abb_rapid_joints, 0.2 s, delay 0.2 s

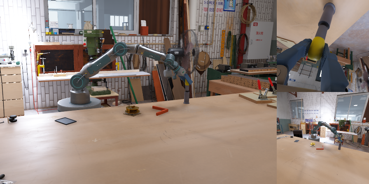R joints -62 46 61 32 36 -51, 356 783 165, 1 69 -73, -100 -4 -6, 33. Torso joints 5. Base. Camera 2053 -430 534, -89 41 -22, 42 91 1
MoveAbsJ [-62.2,46.2,61.5,31.7,36.4,-50.9], vmax, fine, tool0;
g_MoveTo 33.3;
Set_torso [5.2];
Set_base [0.0,0.0,0.0];

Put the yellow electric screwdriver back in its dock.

MoveAbsJ [-62.1,46.4,61.3,32.1,36.8,-50.9], vmax, fine, tool0;
g_MoveTo 50.4;
Set_base [0.0,0.1,0.0];
